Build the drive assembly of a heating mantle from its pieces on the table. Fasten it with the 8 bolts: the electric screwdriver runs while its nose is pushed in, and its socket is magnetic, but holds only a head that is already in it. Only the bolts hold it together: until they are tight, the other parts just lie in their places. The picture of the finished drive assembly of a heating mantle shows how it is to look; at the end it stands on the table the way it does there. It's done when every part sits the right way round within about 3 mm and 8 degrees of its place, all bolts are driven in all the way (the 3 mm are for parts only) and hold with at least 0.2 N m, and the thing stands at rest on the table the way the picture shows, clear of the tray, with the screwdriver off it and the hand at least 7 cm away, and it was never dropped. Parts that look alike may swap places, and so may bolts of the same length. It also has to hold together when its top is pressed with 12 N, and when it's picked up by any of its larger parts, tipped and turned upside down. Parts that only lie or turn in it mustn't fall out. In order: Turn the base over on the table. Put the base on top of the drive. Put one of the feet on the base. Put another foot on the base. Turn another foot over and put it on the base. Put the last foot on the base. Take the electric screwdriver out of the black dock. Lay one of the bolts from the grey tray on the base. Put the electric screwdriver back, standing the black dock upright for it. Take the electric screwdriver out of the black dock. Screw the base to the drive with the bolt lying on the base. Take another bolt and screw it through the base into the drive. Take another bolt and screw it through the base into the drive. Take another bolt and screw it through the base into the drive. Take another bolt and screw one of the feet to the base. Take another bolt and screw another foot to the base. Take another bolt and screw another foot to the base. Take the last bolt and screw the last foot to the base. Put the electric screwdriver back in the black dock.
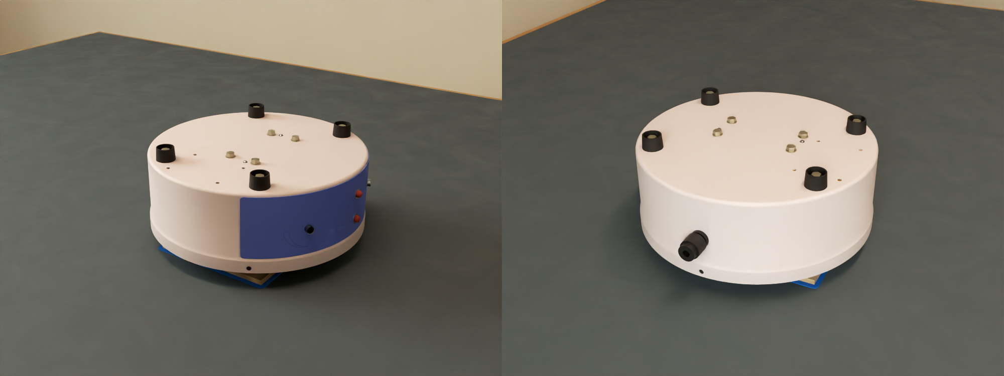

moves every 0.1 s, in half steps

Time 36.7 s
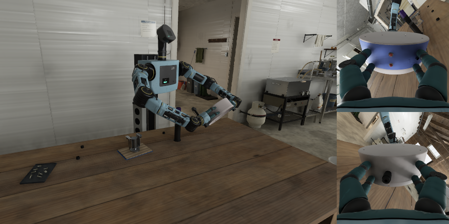C517 R572595549561502579555427459092t519447631i519555631m481552631r481449631e470557513 L604593590438502422447572544093t519557630i519447631m481450632r481555631e591563684

R496504511528506536500 L483506491530496534500t500492502i500507501m500504501r500492502
R496504511525508538500r500511501 L483504491532494533500
R496504509523508539500i500491501 L483504491535492529500
R496504509521508539500t500506501m500496500r500510501 L481502492535490527500t500490501i500509501m500506500r500490501
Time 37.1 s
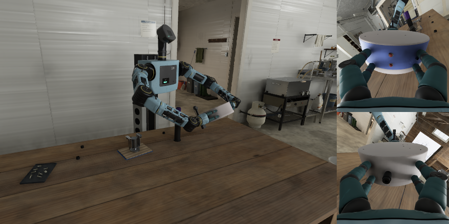C517 R571597549563504578567446449092t519447631i519555631m481551632r481450631e468554512 L604595590438505421435553554093t518557630i519447631m481450632r481555631e591562685

R496504509517508540500m500497500r500508501 L481504492536490525500
R496504509512510543500m500498500r500507501 L483504493539490522500r500492501
R496508509508510544500i500490501m500499500r500505500 L483508493542490516500m500503500
R497514507503510545500i500490502m500501500r500503501 L485514491542490512500t501493502i500507501m500500501r500497501
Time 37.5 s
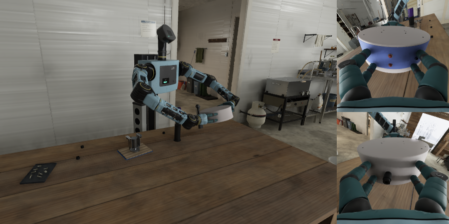C517 R569599549564513576576470442092t518447631i519555631m481549631r481454632e467549510 L603597590441515421426529561093t518556630i519447631m481453632r481551632e592558689

R497522507499508545500i500489502m500503500r500500501 L483522491543492508500t501494502i500505501m500498500r500500501
R498528508494506542500t501506502r500498500 L485526491542492504500t501495502i500504501m500496500r500502500
R498532508490506539500m500503500r500494499 L485530491539494497500t501495502i500503501r500503500
R498536510487504534500r500493499 L485534491536494495500m500496499r500503499
